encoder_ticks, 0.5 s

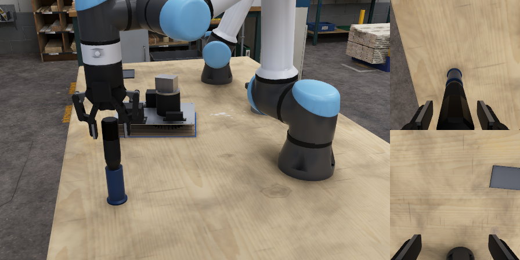R joints -18 -24 116 91 90 -18, 398 -390 302, -2 -1 -100, 0 -100 1, 85. L joints -19 5 109 113 89 -119, 568 452 183, -1 -1 -100, -98 18 0, 60. Camera 562 1199 510, -22 -88 -41, -97 24 0
1842,1770,3363,3082,3076,1844,85,1833,2108,3289,3334,3066,693,60

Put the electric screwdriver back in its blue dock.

1842,1770,3363,3082,3076,1844,85,1833,2094,3259,3291,3066,693,85
